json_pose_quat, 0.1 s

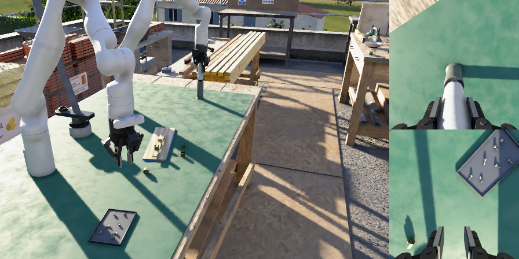R 459 -392 162, 0 0 -100, -62 -79 0, 26. L 385 661 185, 0 0 -100, 86 -50 0, 32. Camera 958 -1223 702, -28 86 -42, 95 31 1
{"right": {"position": [0.459, -0.392, 0.162], "rotation": [0.000, 0.945, -0.327, 0.000], "gripper": 0.026}, "left": {"position": [0.385, 0.661, 0.185], "rotation": [0.002, 0.867, 0.499, 0.000], "gripper": 0.032}}

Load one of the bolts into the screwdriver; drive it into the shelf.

{"right": {"position": [0.459, -0.407, 0.158], "rotation": [-0.002, 0.962, -0.272, -0.010], "gripper": 0.021}, "left": {"gripper": 0.000}}
